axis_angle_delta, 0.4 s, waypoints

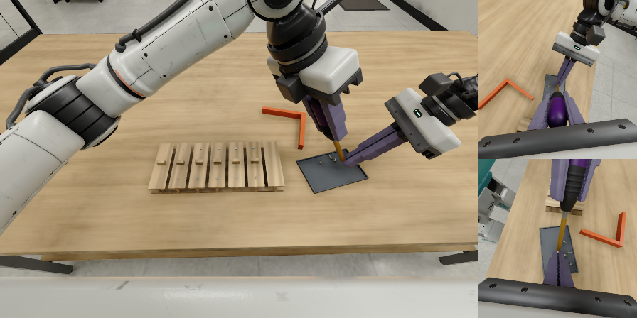R 405 -264 43, 0 49 -87, 100 0 -1, 2. L 405 -177 150, 0 -55 -84, -85 -44 29, 31. Base. Camera 143 0 421, 58 0 -82, 0 -100 0

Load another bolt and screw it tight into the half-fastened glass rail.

right position: 0.0 0.0 0.0; rotation: -0.45 0.43 -0.79 0.1; gripper: 1.7
left position: 0.0 0.2 0.4; rotation: -0.78 0.43 -0.45 0.1; gripper: 0.0
base: 0.0 0.0 0.0
